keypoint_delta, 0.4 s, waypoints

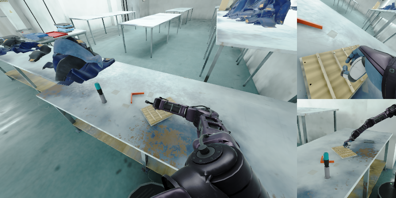R 60 626 531, -19 98 10, 46 0 89, 2, tips 15 29 91, 15 50 92, 5 36 63, -8 34 55, -18 33 50. Base. Head -34 44. Camera 693, 0 70 71, 100 0 0

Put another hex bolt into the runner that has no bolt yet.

R423503500504500470482500483t500500500i500500501m500500500r500500500l500500501 B500500500
